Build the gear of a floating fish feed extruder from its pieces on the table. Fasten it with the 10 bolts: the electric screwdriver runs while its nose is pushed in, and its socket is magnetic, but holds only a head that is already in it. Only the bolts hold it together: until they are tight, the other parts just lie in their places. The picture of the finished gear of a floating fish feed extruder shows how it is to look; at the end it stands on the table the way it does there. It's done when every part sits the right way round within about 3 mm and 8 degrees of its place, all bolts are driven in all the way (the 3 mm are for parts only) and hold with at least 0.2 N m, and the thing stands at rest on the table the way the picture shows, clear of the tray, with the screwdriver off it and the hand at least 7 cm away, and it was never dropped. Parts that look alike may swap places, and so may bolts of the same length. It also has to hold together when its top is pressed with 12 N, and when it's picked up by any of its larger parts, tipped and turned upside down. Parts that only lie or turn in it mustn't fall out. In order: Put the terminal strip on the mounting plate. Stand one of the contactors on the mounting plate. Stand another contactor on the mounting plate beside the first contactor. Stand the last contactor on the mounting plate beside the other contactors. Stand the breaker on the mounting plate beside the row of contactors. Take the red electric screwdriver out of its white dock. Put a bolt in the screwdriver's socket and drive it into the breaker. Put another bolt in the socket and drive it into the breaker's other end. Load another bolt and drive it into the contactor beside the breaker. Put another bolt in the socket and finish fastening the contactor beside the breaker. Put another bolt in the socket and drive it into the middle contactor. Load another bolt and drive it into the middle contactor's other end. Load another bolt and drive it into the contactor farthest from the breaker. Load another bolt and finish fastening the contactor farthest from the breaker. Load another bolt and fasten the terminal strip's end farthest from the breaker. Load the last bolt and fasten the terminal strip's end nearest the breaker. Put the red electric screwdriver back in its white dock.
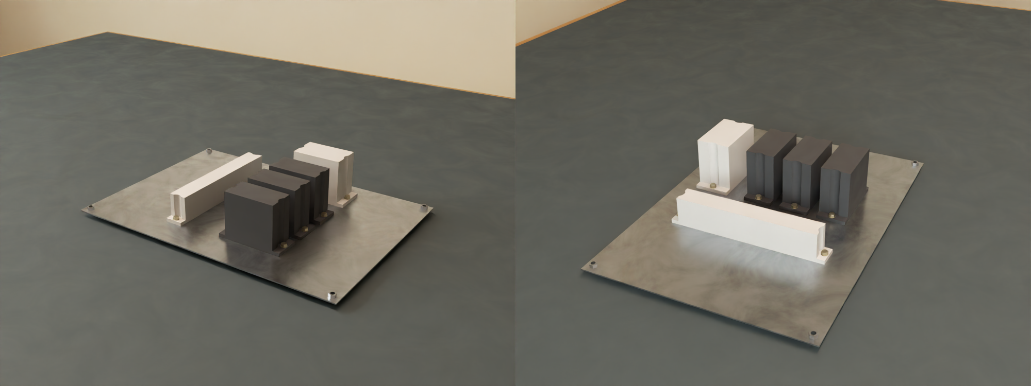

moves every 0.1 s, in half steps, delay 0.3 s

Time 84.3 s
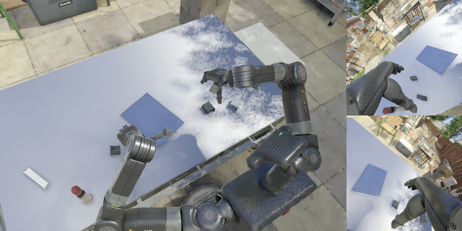C560 R551698399502600499449502586096t515488623i521606624m504606625r487607622l472604602e628682408 L476711343500600500549500413096t515512623i521394624m504394625r487393622l472396602e460718277

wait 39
R501494496498500506500e506494500 L501504504502502501500
R489482490490498516500e515490499 L495520520509506505500
R475466481481494529500e520490498 L489542537516510508500e504520453
R463456472475492540500 L486564552522514510500
R456448470470490549500 L479576565528516512500
R452446466467490552500 L477582572531518513500e514544448
R454448467467490552500 L477582572531520513500
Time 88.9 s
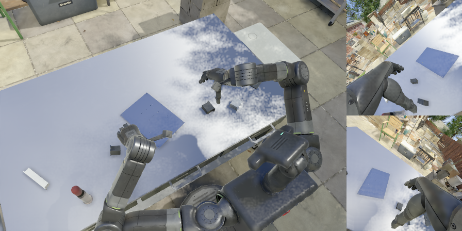C560 R548695397492599493447502585096t515488623i521606624m504606625r487607622l472604602e630681408 L475716347497600505546506411096t515512623i521394624m504394625r487393622l472396602e460720272

R456446468466488554500 L479580571531520513500
R460446469464488553500 L481574566530516512500
R466446469465488551500 L486556552525512509500
R475444470463486551500 L490536535517508506500
